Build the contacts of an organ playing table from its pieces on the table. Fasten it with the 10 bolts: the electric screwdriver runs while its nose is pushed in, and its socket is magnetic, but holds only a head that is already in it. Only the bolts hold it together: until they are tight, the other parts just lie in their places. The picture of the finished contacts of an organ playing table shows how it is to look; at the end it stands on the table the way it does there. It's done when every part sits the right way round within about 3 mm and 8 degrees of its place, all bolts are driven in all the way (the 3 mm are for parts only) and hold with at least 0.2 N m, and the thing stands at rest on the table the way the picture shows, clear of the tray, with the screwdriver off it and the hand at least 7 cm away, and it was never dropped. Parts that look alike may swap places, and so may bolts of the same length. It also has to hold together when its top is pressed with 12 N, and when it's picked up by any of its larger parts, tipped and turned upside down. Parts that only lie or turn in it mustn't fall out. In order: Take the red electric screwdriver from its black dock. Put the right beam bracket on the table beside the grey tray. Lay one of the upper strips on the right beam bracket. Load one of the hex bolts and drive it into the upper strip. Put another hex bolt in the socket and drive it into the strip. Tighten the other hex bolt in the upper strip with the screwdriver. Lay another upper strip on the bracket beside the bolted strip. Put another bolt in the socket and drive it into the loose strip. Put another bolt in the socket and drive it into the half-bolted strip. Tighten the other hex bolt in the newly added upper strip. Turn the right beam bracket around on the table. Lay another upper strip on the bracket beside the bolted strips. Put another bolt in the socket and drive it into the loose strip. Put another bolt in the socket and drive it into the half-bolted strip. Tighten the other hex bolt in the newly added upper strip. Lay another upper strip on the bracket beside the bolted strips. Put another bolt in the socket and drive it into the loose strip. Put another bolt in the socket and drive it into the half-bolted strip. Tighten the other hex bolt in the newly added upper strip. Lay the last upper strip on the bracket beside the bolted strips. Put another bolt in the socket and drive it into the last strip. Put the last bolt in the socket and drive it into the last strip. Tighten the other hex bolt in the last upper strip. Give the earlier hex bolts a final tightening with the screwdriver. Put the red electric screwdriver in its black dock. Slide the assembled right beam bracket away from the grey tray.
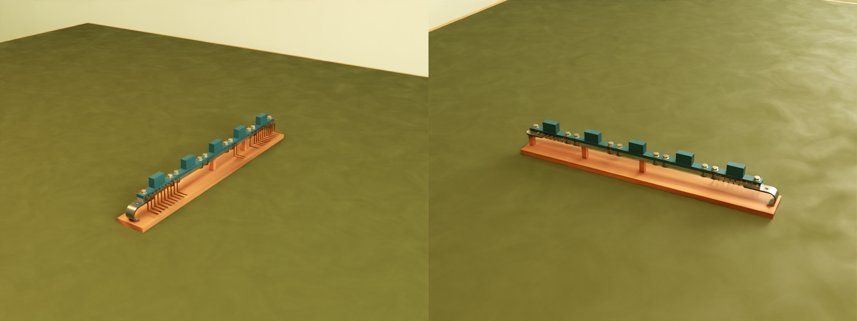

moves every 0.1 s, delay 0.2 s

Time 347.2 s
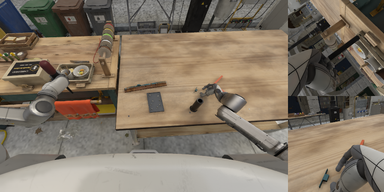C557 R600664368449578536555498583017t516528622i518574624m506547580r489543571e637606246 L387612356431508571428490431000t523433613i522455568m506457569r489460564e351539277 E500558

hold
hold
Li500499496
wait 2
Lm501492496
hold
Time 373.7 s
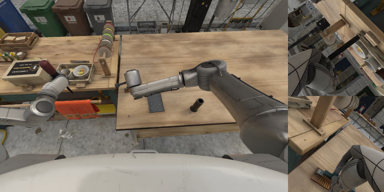C557 R479660376502600501478500598000t518542622i519561623m507548569r489545562e569586334 L387612356430508571429490431000t523433613i522455568m506457569r489460564e351539277 E500558

Rt499504498
Rt499504498
Rt499504498
Rt499505498
Rt499505499
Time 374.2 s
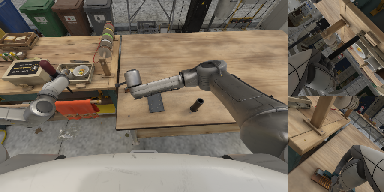C557 R479660376502600501478500598000t518542622i519561623m507548569r489545562e569586334 L387612356430508571429490431000t523433613i522455568m506457569r489460564e351539277 E500558

Rt499505499
Rt499505498
Rt499504498
Rt499504498
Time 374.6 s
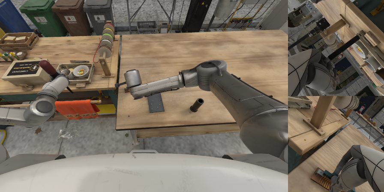C557 R479660376502600501478500598000t518542622i519561623m507548569r489545562e569586334 L387612356430508571429490431000t523433613i522455568m506457569r489460564e351539277 E500558

Rt499504498
Rt499505498
Rt499505499
Rt499505499
Rt499504498 Lr499493492
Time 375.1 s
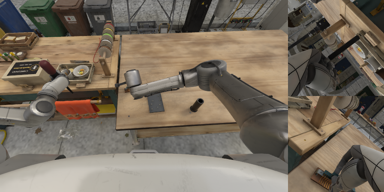C557 R479660376502600501478500598000t518542622i519561623m507548569r489545562e569586334 L387612356430508571429490431000t523433613i522455568m506457569r489460564e351539277 E500558

Rt499504498
Rt499504498
Rt499505499
Rt499505499
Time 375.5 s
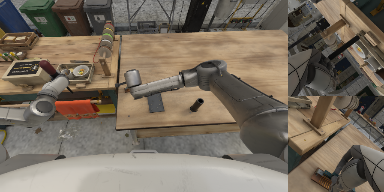C557 R479660376502600501478500598000t518542622i519561623m507548569r489545562e569586334 L387612356430508571429490431000t523433613i522455568m506457569r489460564e351539277 E500558

Rt499505498 Lr499493493
Rt499504498
Rt499504498
Rt499504498
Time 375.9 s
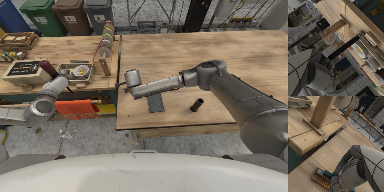C557 R479660376502600501478500598000t518542622i519561623m507548569r489545562e569586334 L387612356430508571429490431000t523433613i522455568m506457569r489460564e351539277 E500558

Rt499505498
R501500499t499505499
R501501499500499500500t499505499
R501501498t499504498
R502501499t499504498 Lr500493493
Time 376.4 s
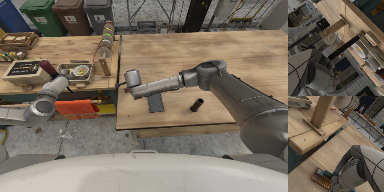C557 R479660376502600501478500598000t518542622i519561623m507548569r489545562e569587334 L387612356430508571429490431000t523433613i522455568m506457569r489460564e351539277 E500558

R502502499t499504498
R501502499t499505499 Li500500496
Rt499505499
R501500499t499505499
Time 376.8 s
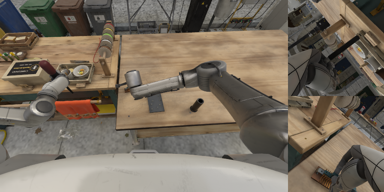C557 R479661376502600501478500597000t518542622i519561623m507548569r489545562e569587334 L387612356430508571429490431000t523433613i522455568m506457569r490460564e351539277 E500558

R501501499t499504498
Rt499504498 Li500499497
R502500499t499505498
Rt499505498
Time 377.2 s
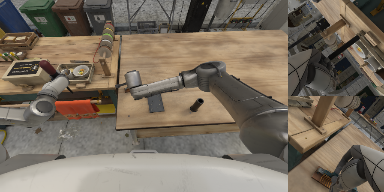C557 R479662376502600501478500597000t518542622i519561623m507548569r489545562e569588333 L387612356430508571429490431000t523433614i522455568m506457569r490460564e351539277 E500558

R502500499t499505498
Rt499505498
R502499499t499505499
Rt500504499 Lt501497498r499495496
